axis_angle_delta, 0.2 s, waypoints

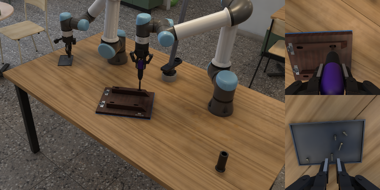R 296 -666 811, 0 -1 -100, -74 -67 0, 13. L 292 -10 983, 2 -1 -100, -50 87 -2, 31. Camera 1465 943 1866, -63 -50 -59, -64 77 4

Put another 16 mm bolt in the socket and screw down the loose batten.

right position: 0.0 0.0 0.0
left position: 0.0 0.0 -0.1; gripper: 2.1
